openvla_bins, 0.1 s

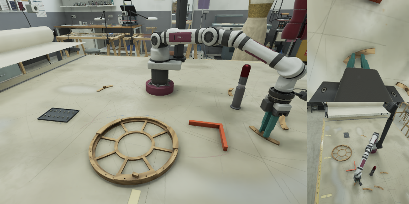R 420 113 601, 1 87 49, 8 -49 87, 17. Camera 418, -1 -87 -49

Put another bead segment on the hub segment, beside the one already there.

128 126 127 128 128 128 0
